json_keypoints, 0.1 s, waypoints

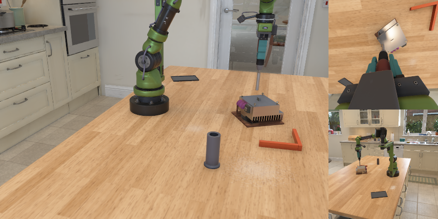R 434 90 246, 0 1 -100, 10 -100 -1, 35. Camera 464 -1164 485, -30 88 -36, 95 32 0
{"arm": {"points": [433.8, 88.9, 366.0, 430.9, 116.7, 246.1, 436.2, 62.3, 245.8]}}

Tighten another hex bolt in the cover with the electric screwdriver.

{"arm": {"points": [449.7, 94.9, 367.9, 449.8, 105.3, 248.0, 451.4, 85.4, 247.9]}}
